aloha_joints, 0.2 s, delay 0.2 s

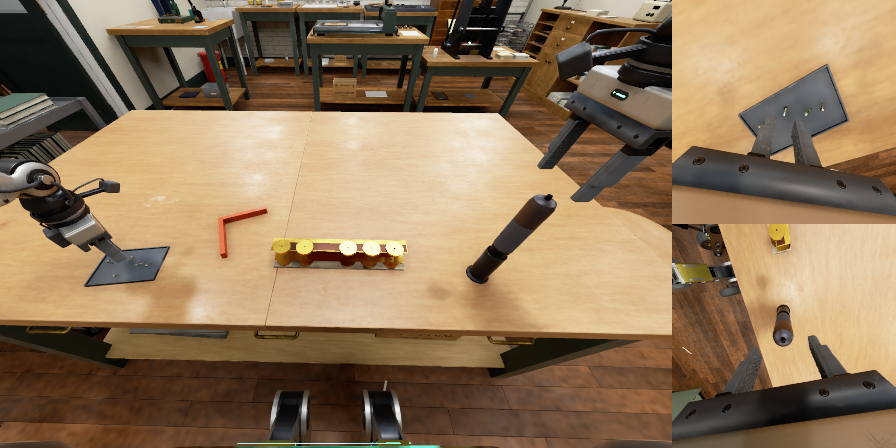R joints 127 69 -108 108 -73 102 -51, 385 -331 280, 0 0 -100, 100 0 0, 66. L joints 97 74 -120 79 -83 68 -34, 417 510 42, -1 0 -100, -60 -80 0, 25. Torso joints 361. Base. Head 0 48. Camera 119 0 472, 67 0 -74, 0 -100 0
[1.691, 1.290, -2.086, 1.372, -1.453, 1.189, -0.589, 0.23, 2.211, 1.204, -1.884, 1.890, -1.270, 1.773, -0.890, 0.60, 0.361, 0.000, 0.000, 0.000, -0.002, 0.838]

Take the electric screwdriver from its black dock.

[1.671, 1.278, -2.088, 1.358, -1.448, 1.167, -0.585, 0.23, 2.211, 1.204, -1.884, 1.890, -1.270, 1.773, -0.890, 0.60, 0.361, 0.000, 0.000, 0.000, 0.000, 0.838]
